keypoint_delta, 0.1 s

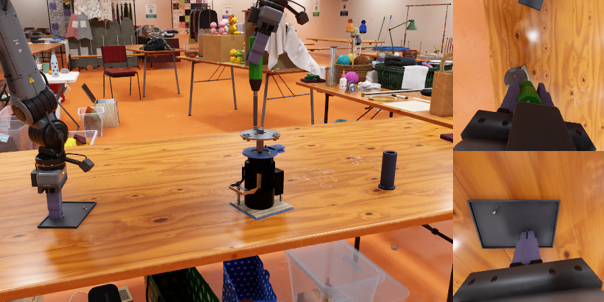R -429 461 1002, -4 100 0, 14 0 -99, 2. L 65 93 1110, -34 94 -3, -8 1 100, 37. Base. Camera 1236, 0 29 96, 100 1 0

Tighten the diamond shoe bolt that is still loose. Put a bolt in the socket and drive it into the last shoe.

R500501500501500496499500504 L500501500503500463497500537 B500500500
